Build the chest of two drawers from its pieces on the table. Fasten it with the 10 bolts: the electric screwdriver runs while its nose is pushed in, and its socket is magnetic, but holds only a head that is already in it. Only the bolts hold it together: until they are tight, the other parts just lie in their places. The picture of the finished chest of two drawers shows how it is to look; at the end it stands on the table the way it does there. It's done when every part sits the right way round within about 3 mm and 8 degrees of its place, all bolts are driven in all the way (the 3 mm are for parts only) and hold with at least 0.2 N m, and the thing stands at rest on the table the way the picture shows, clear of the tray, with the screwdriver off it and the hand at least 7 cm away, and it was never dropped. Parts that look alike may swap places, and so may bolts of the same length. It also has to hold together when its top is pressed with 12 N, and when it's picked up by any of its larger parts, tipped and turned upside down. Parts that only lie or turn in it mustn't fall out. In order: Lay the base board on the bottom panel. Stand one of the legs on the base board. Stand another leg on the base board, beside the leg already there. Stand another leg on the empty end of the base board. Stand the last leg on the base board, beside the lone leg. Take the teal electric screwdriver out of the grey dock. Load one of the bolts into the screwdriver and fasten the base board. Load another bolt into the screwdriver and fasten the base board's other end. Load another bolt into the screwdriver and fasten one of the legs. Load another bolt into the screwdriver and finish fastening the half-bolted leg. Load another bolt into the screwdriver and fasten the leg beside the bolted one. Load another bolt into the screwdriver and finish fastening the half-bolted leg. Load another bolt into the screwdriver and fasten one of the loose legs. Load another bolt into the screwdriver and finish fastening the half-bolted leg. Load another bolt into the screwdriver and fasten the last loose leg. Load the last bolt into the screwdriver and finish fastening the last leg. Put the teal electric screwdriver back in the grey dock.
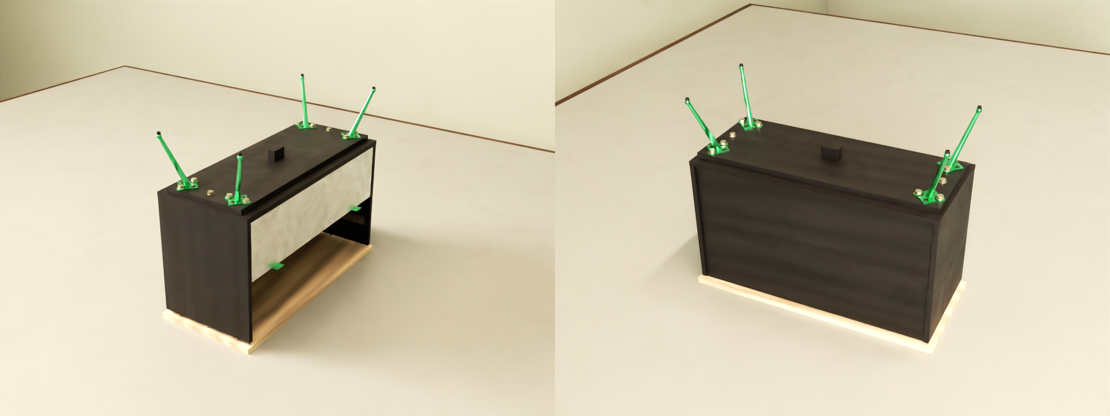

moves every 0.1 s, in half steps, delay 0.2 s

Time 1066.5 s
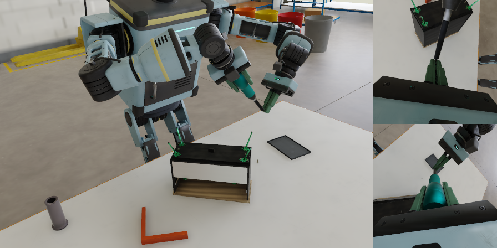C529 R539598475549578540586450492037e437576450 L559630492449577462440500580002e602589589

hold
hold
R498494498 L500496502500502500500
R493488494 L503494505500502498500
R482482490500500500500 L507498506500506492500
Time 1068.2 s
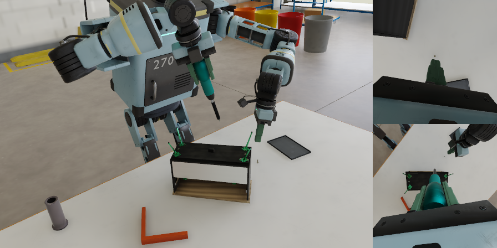C529 R504587464522596516597478502036e419559450 L553664492488599492518510598000e590594564

R434496484484500519500 L492548498507522487500
R440502485486500517500e470480506 L496536499504512493500
R451514490488500516500e470478508 L500528502
R467530493491500512500 L500520500500500500500
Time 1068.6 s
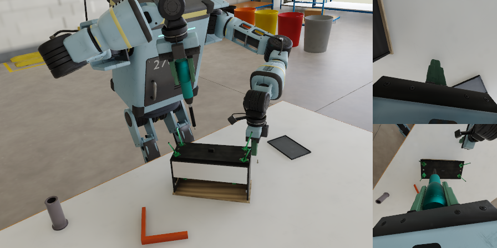C529 R490586461508600503600492503037e413556450 L551676492500600500540500592000e584597557

R480540496e481504502 L500510498
R490550498499500504500 L498512502
R497540497 L502500498
R500530500 L507494497
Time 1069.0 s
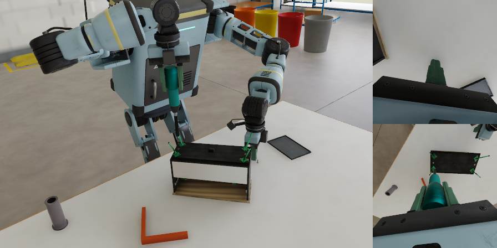C529 R484594459500600498600500504036e409557451 L551680492500600501540499592000e583599557

R500522502 L511498498
R500510500 L513500495
R500502500 L513500495
L511500496
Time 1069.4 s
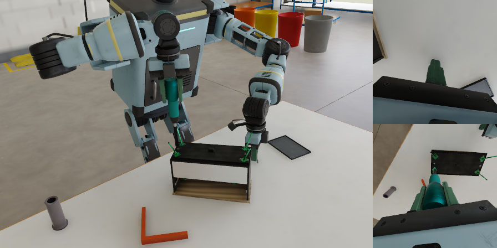C529 R483600459500600498600500504037e408559451 L553680491500600500540500592000e583599557

L509498496
L511496494500500500514
L514492493500500500512
L520490492
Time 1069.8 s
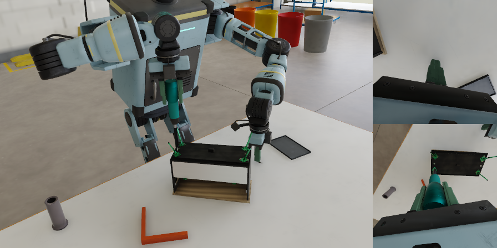C529 R483600459500600498600500504037e408559451 L555679490500600500540500592000e583598557

L524488491
L522490491
L518496494
L511498496
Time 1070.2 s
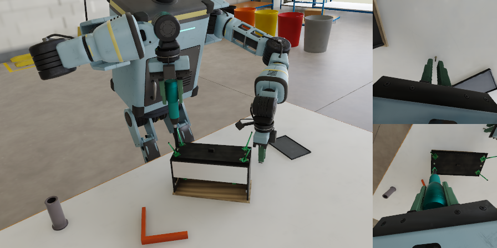C529 R483600459500600498600500504037e408559451 L560677488500600500540500592012e584597557

hold
hold
hold
hold
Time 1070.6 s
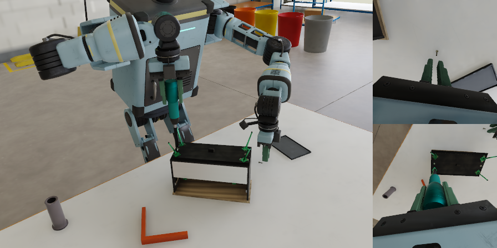C529 R483600459500600498600500504037e408559451 L562677487500600500540500592012e584597557

hold
hold
hold
hold
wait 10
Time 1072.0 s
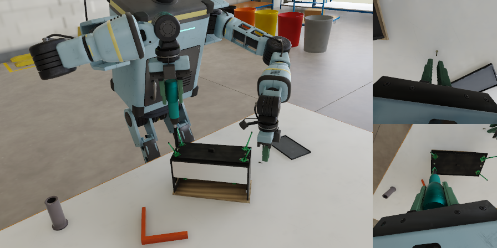C529 R483600459500600498600500504037e408559451 L562677488500600500540500592012e584597557

hold
hold
hold
hold
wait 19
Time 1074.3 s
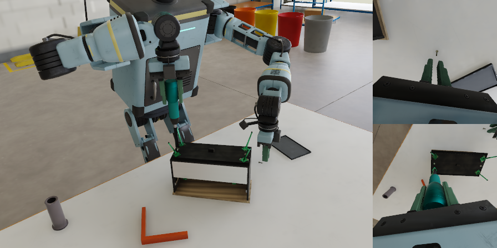C529 R483600459500600498600500504037e408559451 L562677488500600500540500592012e584597557

hold
hold
hold
hold
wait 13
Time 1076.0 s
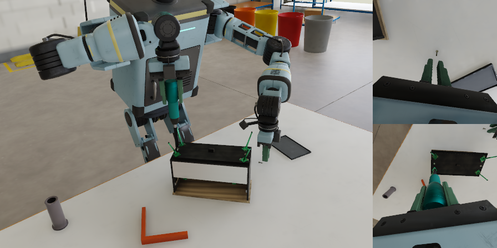C529 R483600459500600498600500504037e408559451 L562677488500600500540500592012e584597557

hold
hold
hold
hold
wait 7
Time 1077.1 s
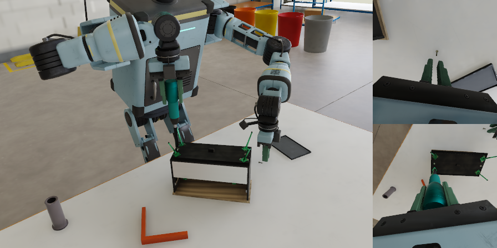C529 R483600459500600498600500504037e408559451 L562677488500600500540500592012e584597557

hold
hold
hold
hold
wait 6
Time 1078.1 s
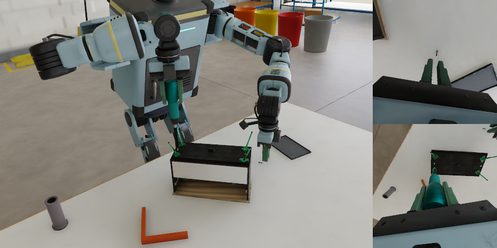C529 R483600459500600498600500504037e408559451 L562677488500600500540500592012e584597557

hold
hold
hold
hold
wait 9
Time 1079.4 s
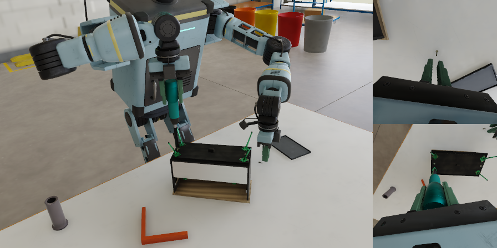C529 R483600459500600498600500504037e408559451 L562677488500600500540500592012e584597557

hold
hold
hold
hold
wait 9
